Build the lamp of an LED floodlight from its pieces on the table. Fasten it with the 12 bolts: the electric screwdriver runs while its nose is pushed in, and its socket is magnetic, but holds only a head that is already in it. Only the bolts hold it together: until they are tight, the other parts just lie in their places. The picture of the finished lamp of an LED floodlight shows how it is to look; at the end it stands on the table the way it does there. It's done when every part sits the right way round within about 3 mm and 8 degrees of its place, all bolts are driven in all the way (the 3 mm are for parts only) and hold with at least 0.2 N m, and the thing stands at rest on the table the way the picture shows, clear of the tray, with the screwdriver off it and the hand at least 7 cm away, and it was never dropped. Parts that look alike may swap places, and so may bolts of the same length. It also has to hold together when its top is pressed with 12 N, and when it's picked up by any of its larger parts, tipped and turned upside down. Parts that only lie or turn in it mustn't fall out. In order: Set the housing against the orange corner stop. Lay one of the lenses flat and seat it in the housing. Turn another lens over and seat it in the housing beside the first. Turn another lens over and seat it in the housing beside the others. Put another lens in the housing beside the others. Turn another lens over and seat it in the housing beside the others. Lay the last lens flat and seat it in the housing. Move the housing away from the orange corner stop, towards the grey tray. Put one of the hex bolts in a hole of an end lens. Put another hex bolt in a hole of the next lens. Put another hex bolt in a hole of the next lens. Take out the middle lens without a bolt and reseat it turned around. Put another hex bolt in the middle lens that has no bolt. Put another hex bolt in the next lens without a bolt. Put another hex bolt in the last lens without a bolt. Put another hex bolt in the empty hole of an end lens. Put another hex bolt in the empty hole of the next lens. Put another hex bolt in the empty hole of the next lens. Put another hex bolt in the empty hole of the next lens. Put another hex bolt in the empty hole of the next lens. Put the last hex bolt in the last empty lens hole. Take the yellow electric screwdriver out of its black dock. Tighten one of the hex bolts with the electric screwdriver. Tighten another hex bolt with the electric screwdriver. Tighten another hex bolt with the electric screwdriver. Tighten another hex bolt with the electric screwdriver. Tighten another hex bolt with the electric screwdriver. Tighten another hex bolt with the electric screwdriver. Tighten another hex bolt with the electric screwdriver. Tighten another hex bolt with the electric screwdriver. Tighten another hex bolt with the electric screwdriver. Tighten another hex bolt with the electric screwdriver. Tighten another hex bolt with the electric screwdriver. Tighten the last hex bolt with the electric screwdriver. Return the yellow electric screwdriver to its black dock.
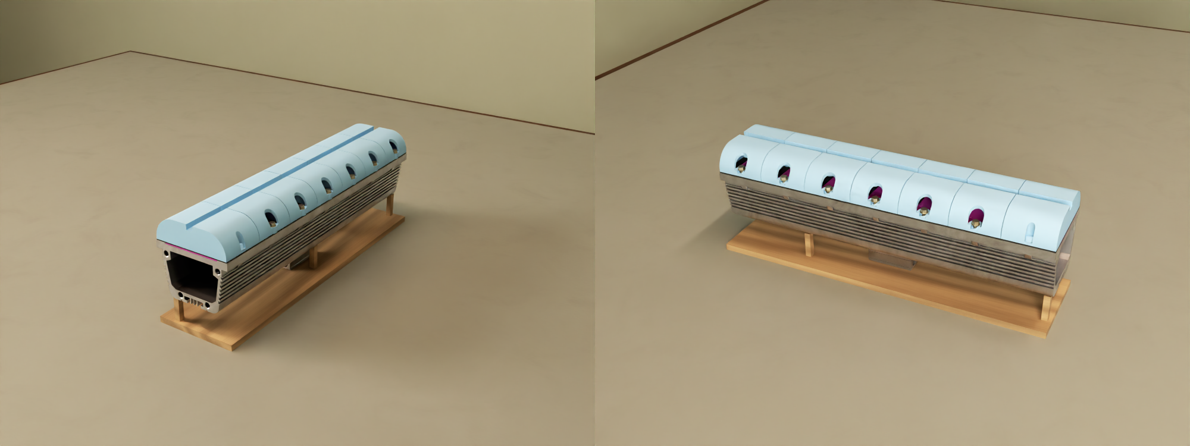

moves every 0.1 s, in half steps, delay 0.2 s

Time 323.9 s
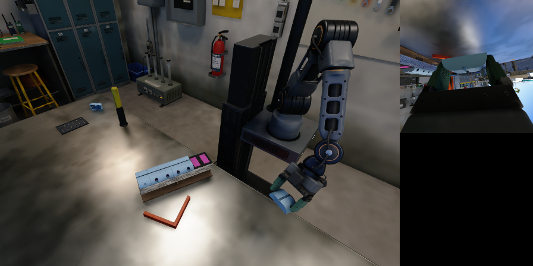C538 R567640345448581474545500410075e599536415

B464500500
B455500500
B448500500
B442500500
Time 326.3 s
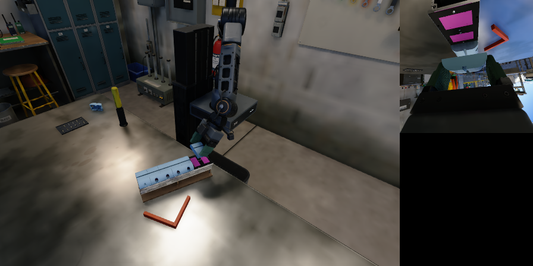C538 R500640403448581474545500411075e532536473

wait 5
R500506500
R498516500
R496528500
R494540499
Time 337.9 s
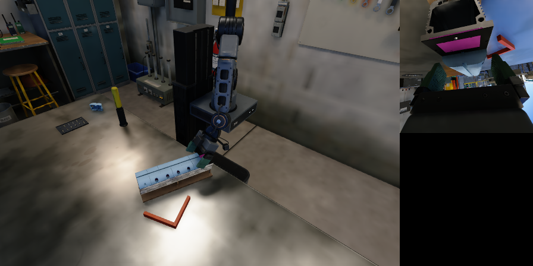C538 R497652403448581475543500410094e529541463

R492474525503528492500
R489480527503534492500
R488482525503536490500
R487482527501536490500
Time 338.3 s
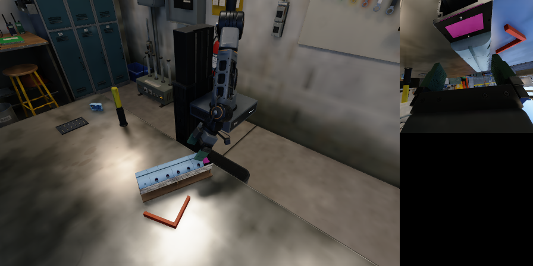C538 R495645408449585486525499403094e530538469

R487486529501536490500
R487486527501536490500
R487486527501536490500
R489486527499536490500
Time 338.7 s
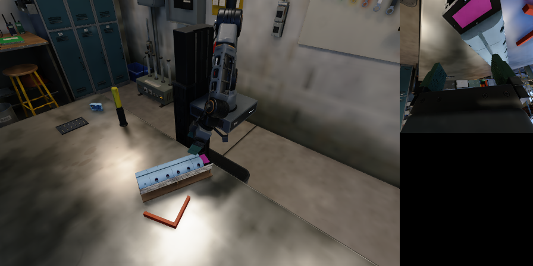C538 R492642414454589500497499400094e528537472

R489486527499534490500
R487486527499534490500
R487488529497536490500
R489488529495536492500
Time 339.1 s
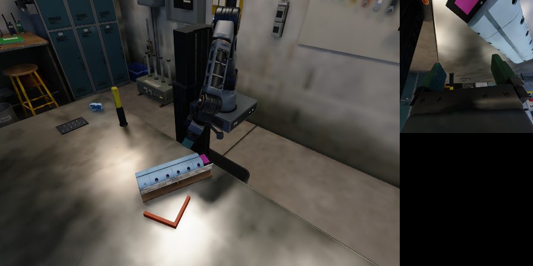C538 R490639420463592511471499404094e526536475

R489488527495534492500
R489490527495534490500
R487490527495536490500
R487490529495536492500
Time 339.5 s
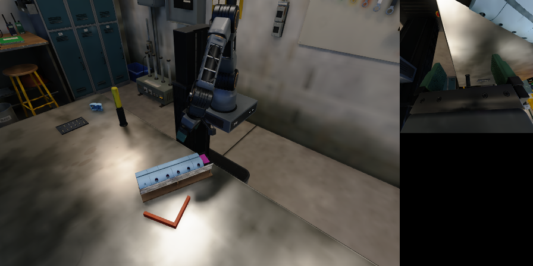C538 R487636427473595516446499416094e525534479

R489490529495536492500
R489490529493536493500
R489490527491536495500
R489492527491536495500
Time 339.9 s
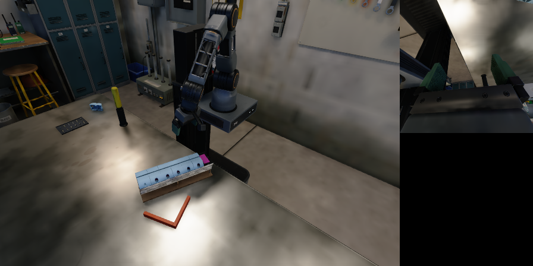C538 R484634433484597517425499434094e524533483

R487492527491534495500
R487492529491534495500
R489494529491534495500
R489494527492536497500
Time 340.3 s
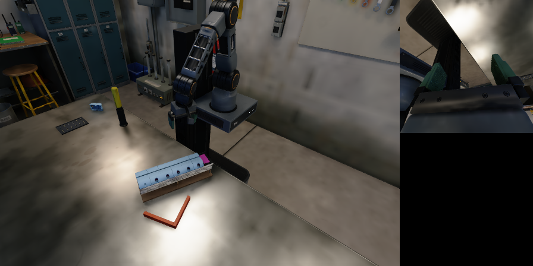C538 R481632439492599514410499457094e524532488

R487494527492536497500
R487496527490536497500
R489496529490534499500
R489496527492534499500
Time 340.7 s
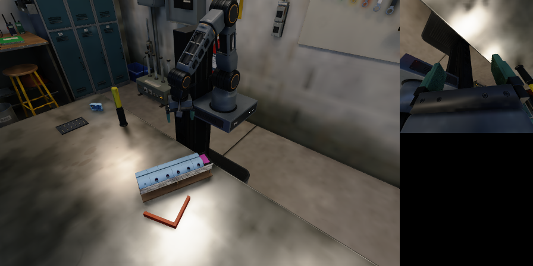C538 R479631446498600507401499483094e525531493

R490498525492532499500
R490498521492526501500
R493500515496518500500
R497500506498510500500
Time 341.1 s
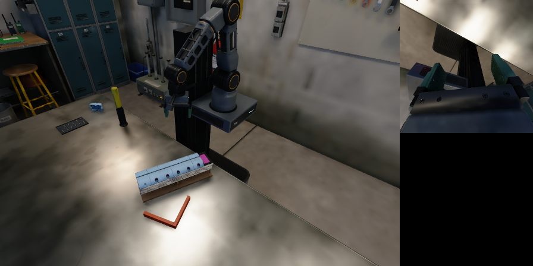C538 R476631451500600501400500507094e527530497

R498500502
hold
R500500500
hold
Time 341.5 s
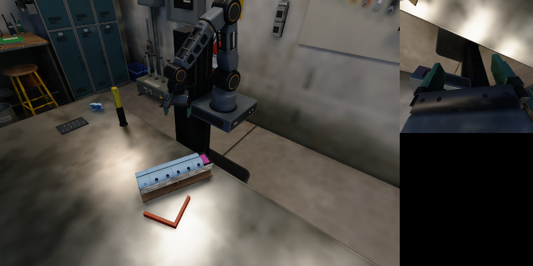C538 R476631452500600500401500512094e527530497

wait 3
B498500500
B493500500
B486500500
B478500500
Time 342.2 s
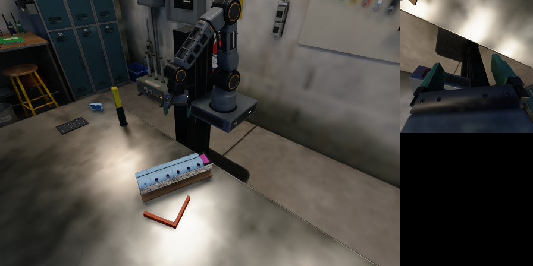C538 R475631453500600500401500512094e526530498

B471500500
B465500500
B460500500
B453500500
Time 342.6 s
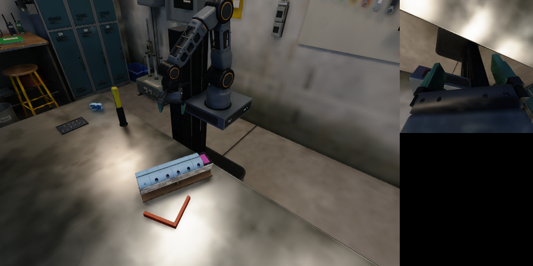C538 R466631461500600500401500511094e517530506

B447500499
B443500499
B440500500
B436500500
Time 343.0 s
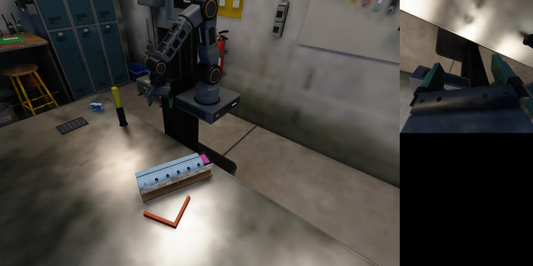C538 R448631476500600500401500512094e499530521

B433500500
B430500499
B429500499
B428500500
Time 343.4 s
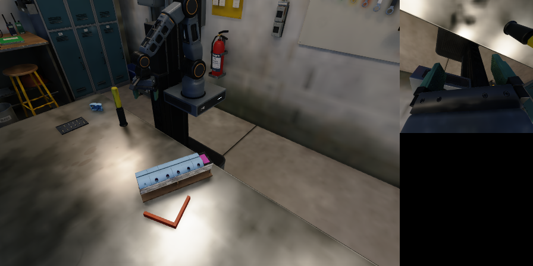C538 R426631495500600500401500512094e477530540

B430500500
B430500500
B432500500
B434500500
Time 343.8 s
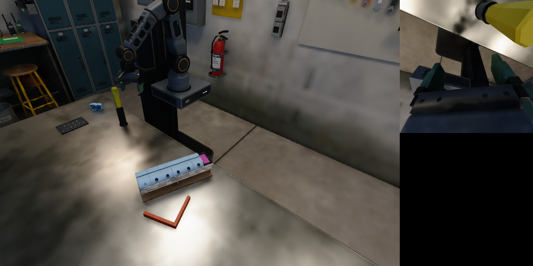C538 R402631516500600500401500512094e453530560

B437500499
B441500499
B445500500
B450500500
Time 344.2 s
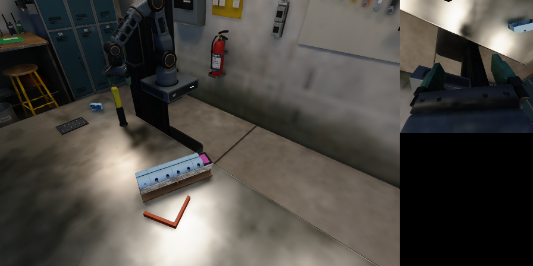C538 R381631534500600500401500512094e432530579

B456500500
B462500500
B467500500
B474500500
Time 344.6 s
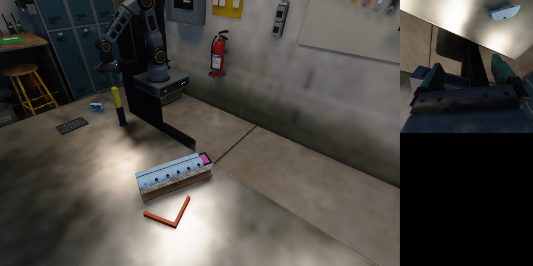C538 R365631547500600500401500512094e417530592

B481500500
B489500500
hold
hold
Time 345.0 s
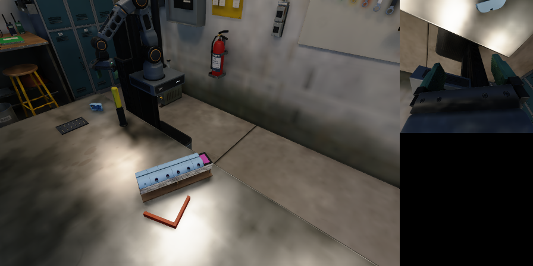C538 R359631553500600500401500512094e410530598

hold
hold
hold
hold
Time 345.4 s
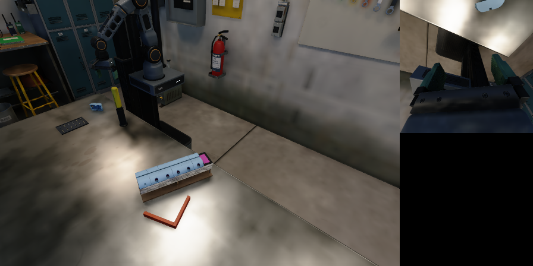C538 R359631553500600500401500512094e410530598

hold
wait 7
R498504498
R491512493
R480524484
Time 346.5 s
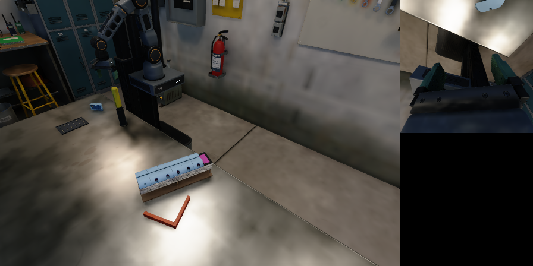C538 R359631553500600500401500512094e410530597

R469540475
R460552466
R454560460
R451564457
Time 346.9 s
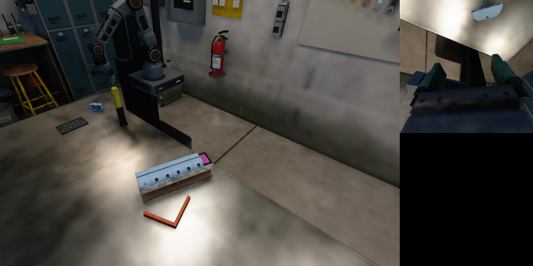C538 R352639547500600500401500512094e400533589

R451564457
R454562458
R456556462
R465544469
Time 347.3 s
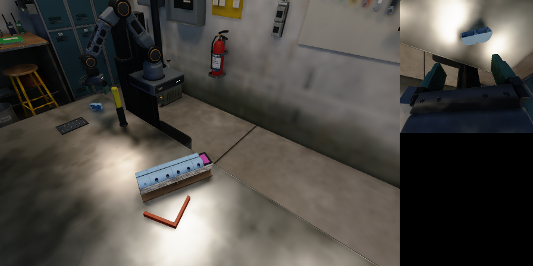C538 R342653538500600500401500512094e386542576

R478530480
R489516489
R496506496
hold
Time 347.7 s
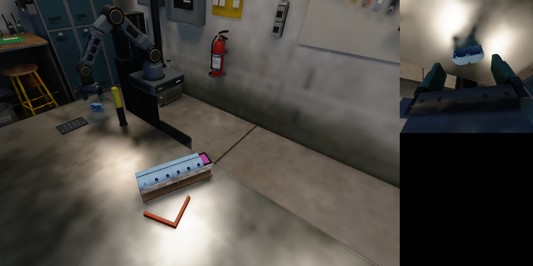C538 R336661533500600500401500512094e380548571

hold
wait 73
R500498500498500500500
R498496500494500501500
R498492502486500501500
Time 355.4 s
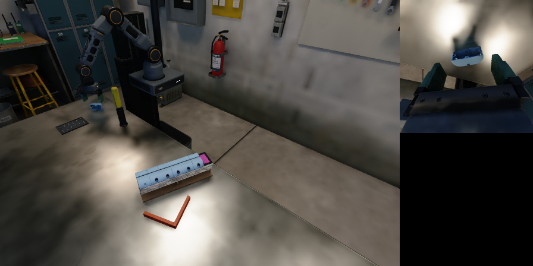C538 R336661533500600500401500512094e380548571

R500490502476498502500
R502490504470498503500
R500492504466500503500
R500494504464500504500
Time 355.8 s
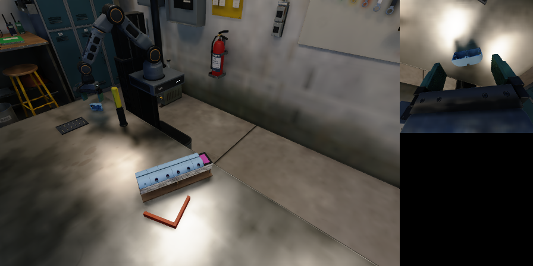C538 R336659533498599486401500511094e381545576

R500498504464498504500
R500500504464498504500
R500502504462498504500
R500504504462498504500
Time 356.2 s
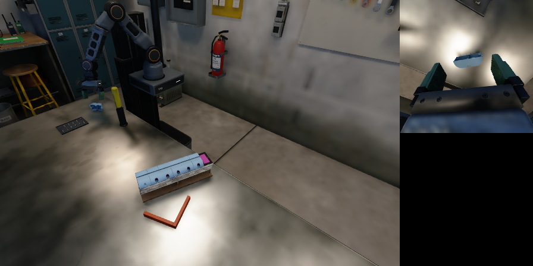C538 R336658534496592460401501510094e380544581

R498506502462500504500
R498508502462500504500
R500510502462498504500
R500516502466498503500
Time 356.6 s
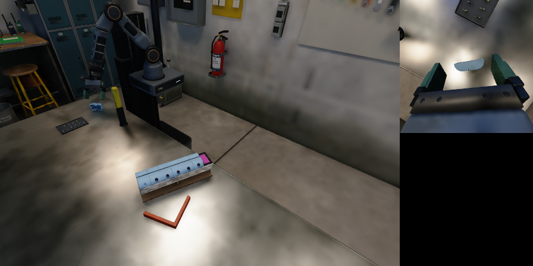C538 R336659535495577436400501509094e374547584

R500524502470500503500
R500534504478500502500
R500544502488500501500
R500546500
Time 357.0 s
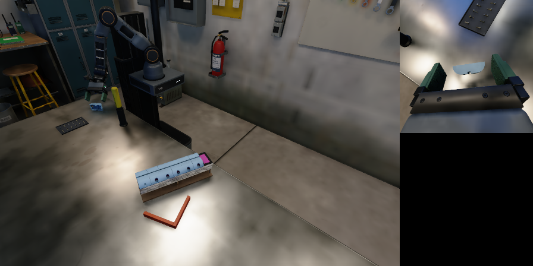C538 R336664536494559419400501508094e364555585

R500538500
R500526500
R500512500
hold
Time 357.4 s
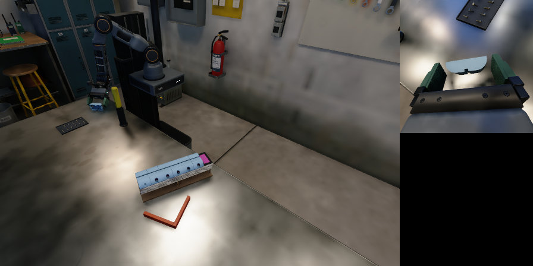C538 R336673536494556417400501508094e358562584

hold
hold
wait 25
R498502502500500502500
R498504502500500502466
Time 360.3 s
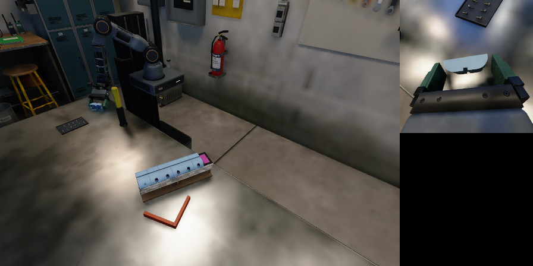C538 R336673536494556417400501508094e358563583

R498502502500500502500
hold
R500500500
hold
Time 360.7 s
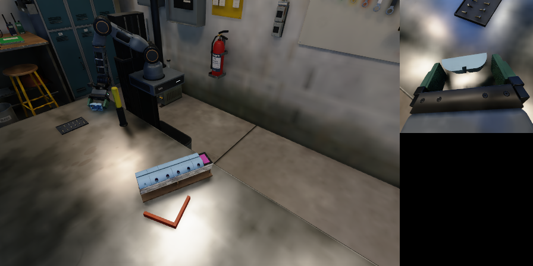C538 R336674537493556418400499508087e358563584

hold
hold
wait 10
R500492500502500500500
R502484500504498500500
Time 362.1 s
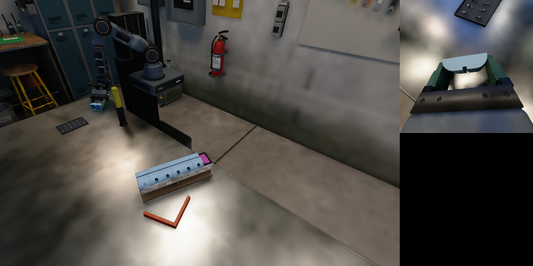C538 R336674536493556418400499508075e358563584

R504484498514496499500
R505488493524494498500
R509490491530492499500
R509492493534490499500
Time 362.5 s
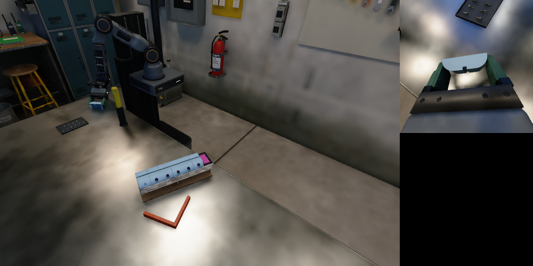C538 R337671536495562422400500506075e362558583

R509494493536490498500
R507496493536490500500
R509496493534490501500
R509496491534490501500
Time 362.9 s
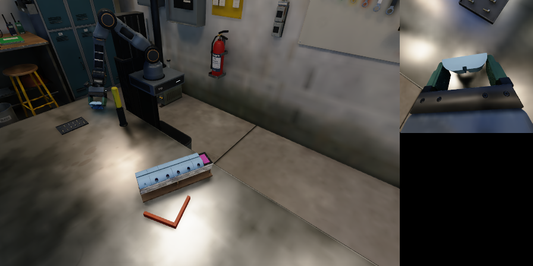C538 R339670534500580440400500499075e370552579

R509500491536490502500
R507500491536490502500
R507500493534490503500
R510500495535490505500
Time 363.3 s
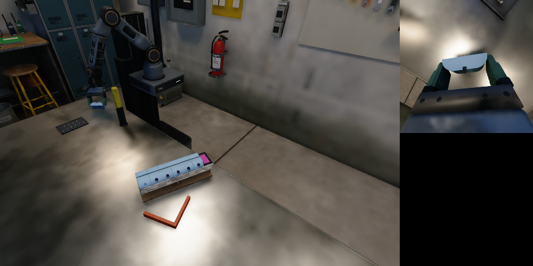C538 R341669533503593464400500491075e375550574

R509502493537490504500
R509504493537490504500
R507504493537492506500
R507504493535492509500
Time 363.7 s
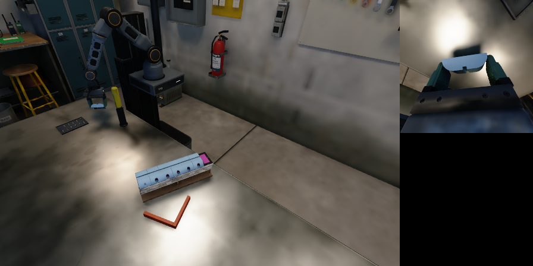C538 R342670531502600490401500483074e379551568

R507504493535490509500
R507506493535490509500
R507506493535490509500
R509508493533490511500
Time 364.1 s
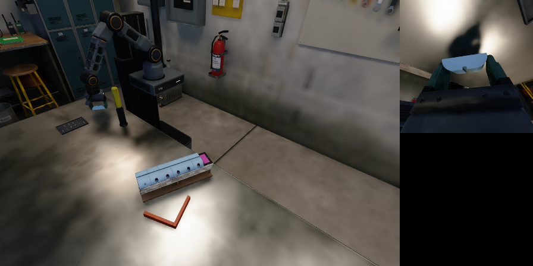C538 R344670529495598517403499476074e381556560

R509510491533490511500
R509512491533490511500
R507512493529492509500
R506510495521494508500
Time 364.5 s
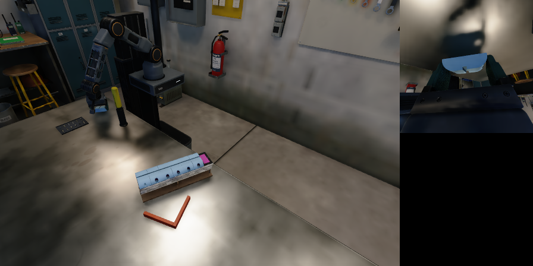C538 R346672527485590541405499469074e383563551

R504512498513496505500
R502514500506498501500
R502510500
hold
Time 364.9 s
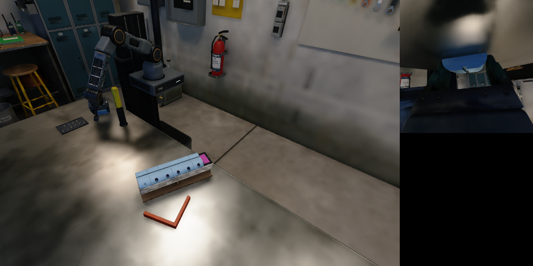C538 R347675526479582553406499465074e384569546

R502502500500500500500
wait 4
R500502500500500500520
hold
hold
hold
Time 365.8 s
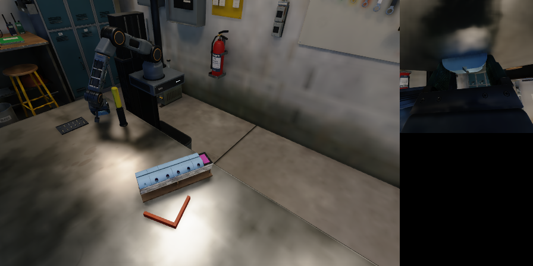C538 R347676526479582554407500464074e384569546

hold
hold
hold
hold
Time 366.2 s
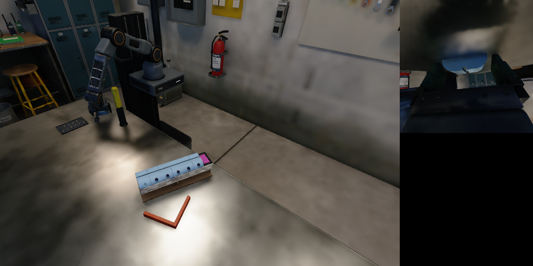C538 R347676526479582553406500465094e384569546

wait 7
R500498500
R500486500
R500472498
R495454494500494500500
R489440489500484500500
R480428480500474500500
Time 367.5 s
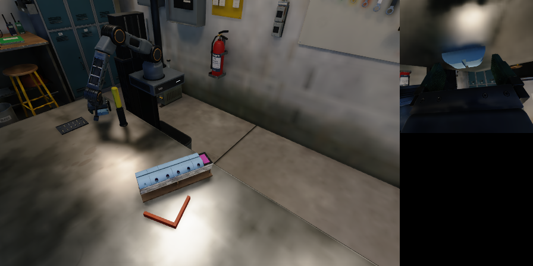C538 R346670526478582553407500463094e385565548

R475420472500466500500
R473420469500464500500
R473422469500462500500
R473430471500462500500
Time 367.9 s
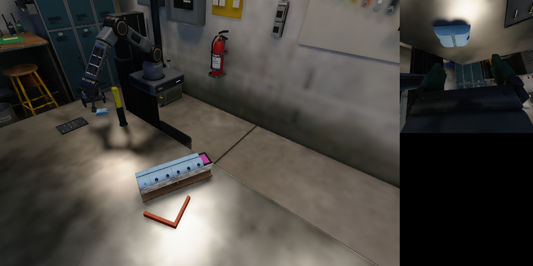C538 R341653520467582546419499442094e390556553

R475436470500462502500
R475446472500464502500
R477456474500464500500
R478460476500462500500
